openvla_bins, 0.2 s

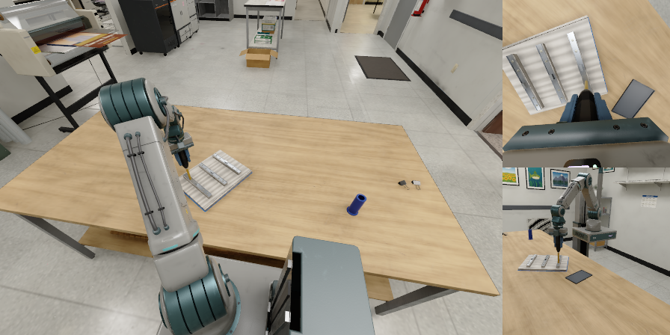R -296 -30 890, 2 70 72, -81 43 -40, 29. Base. Head -80 47. Camera 785, 0 -69 -73

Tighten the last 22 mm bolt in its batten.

128 129 128 127 129 130 45 128 128 128 128 128
